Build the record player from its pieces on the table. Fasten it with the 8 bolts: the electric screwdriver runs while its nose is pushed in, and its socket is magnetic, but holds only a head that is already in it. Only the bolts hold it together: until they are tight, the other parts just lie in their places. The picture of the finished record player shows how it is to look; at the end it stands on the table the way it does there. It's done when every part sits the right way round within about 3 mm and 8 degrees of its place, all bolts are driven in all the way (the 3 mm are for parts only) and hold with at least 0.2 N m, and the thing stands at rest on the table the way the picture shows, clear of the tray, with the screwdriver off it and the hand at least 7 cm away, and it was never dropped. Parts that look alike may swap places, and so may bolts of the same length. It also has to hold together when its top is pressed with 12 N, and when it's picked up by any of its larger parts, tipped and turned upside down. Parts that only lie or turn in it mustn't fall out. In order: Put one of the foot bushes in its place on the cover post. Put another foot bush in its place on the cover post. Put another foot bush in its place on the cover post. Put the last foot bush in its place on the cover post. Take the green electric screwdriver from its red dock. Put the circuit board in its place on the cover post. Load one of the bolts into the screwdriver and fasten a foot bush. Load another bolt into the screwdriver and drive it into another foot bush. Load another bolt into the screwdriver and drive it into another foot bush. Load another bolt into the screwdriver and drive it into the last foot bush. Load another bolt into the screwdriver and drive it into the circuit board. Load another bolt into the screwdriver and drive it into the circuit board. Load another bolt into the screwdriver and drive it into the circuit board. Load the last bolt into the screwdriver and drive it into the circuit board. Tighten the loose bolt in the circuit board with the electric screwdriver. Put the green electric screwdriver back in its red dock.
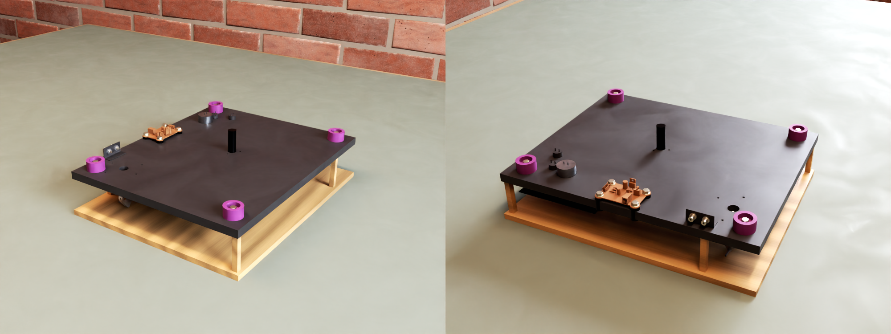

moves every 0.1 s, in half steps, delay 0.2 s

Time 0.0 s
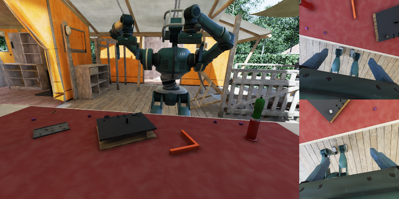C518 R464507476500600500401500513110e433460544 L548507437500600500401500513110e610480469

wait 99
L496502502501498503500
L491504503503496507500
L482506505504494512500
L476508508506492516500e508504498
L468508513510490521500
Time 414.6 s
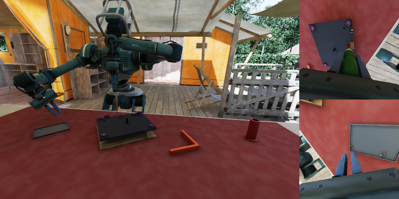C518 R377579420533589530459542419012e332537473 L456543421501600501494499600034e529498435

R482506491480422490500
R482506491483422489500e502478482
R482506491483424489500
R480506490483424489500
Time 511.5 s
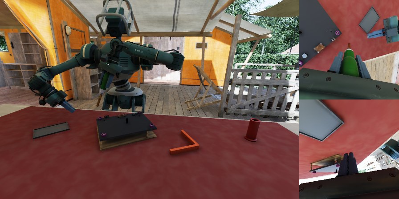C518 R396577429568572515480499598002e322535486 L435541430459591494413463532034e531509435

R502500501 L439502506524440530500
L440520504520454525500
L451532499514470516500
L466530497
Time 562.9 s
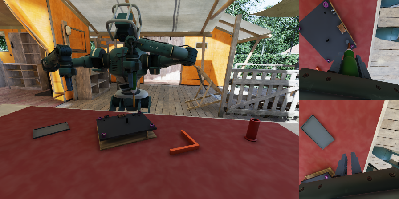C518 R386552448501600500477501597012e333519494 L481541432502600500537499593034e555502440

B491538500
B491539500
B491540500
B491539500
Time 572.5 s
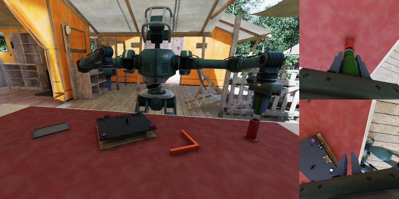C518 R439552454501600500477501597012e383520499 L621559393501600500494500600034e631513467

hold
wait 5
L500500500
L498506499
L498510499
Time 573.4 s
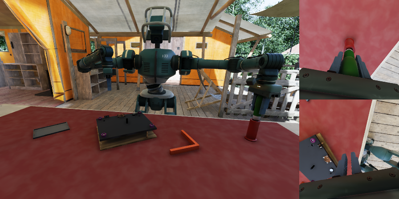C518 R439552454501600500477501597012e383520499 L621560393501600500494500600034e631513467

L498512499
L500510500
L500510500
L498510499
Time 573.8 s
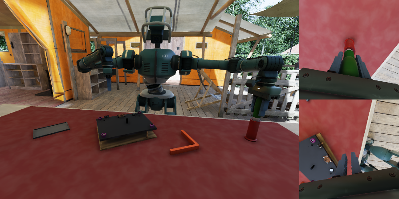C518 R439552454501600500477501597012e383520499 L620563393501600501494499600034e631514467

L498496499
L499494497
hold
hold
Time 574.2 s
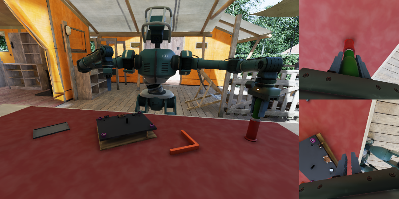C518 R439552454501600500477501597012e383520499 L620563394501600501494499600034e631514467

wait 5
L498500499500500500522
hold
hold
L501500498
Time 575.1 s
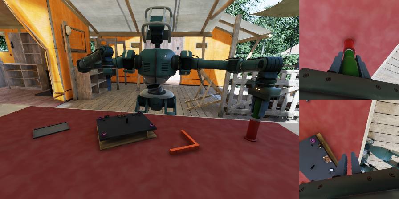C518 R439552454501600500477501597012e383520499 L620563393501600501494499600040e630514467

hold
L500500500
hold
hold
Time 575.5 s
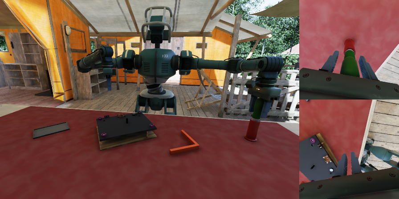C518 R439552454501600500477501597012e383520499 L620563393501600501494499600056e630514467

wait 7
L500494500
L500472500
L501446503
L502420504
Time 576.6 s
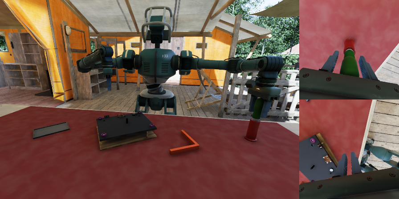C518 R439552454501600500477501597012e383520499 L620561393501600501494499600056e630513467

L503408502
L500412500
L498426499500500500500
L500448500
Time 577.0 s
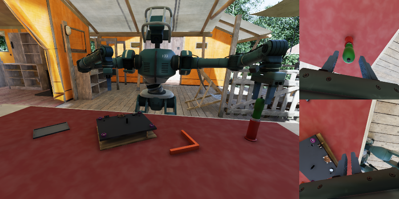C518 R439552454501600500477501597012e383520499 L621543394501600501494499600056e629508465

L500470500
L500488500
hold
hold
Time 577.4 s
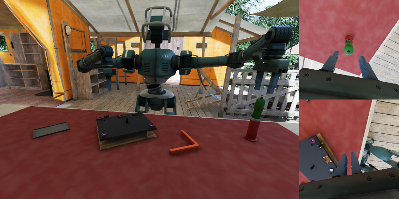C518 R439552454501600500477501597012e383520499 L620536394501600501494499600056e628505464

L500500500
hold
hold
hold
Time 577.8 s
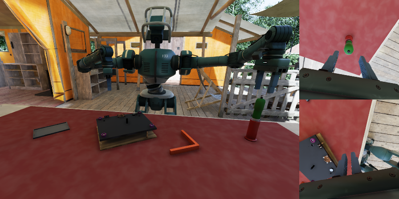C518 R439552454501600500477501597012e383520499 L621536394501600501494499600056e628505464

hold
hold
hold
hold
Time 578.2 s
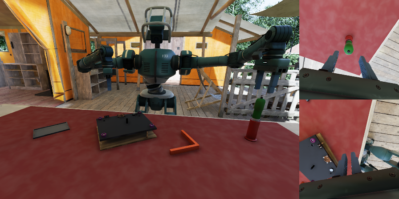C518 R439552454501600500477501597012e383520499 L621536394501600501494499600056e628505464

done
